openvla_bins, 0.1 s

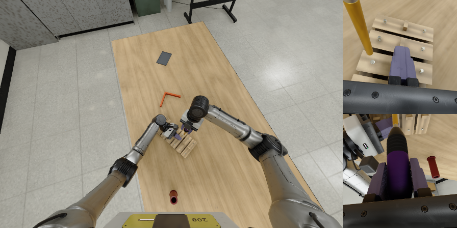R 83 76 642, -20 61 76, 83 52 -20, 31. L 49 157 789, 73 65 20, -59 75 -29, 0. Base. Head 0 69. Camera 1614, 0 -37 -93

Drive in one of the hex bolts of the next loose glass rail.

128 135 125 130 126 129 1 128 128 128 128 128 128 0 128 128 128 128 128
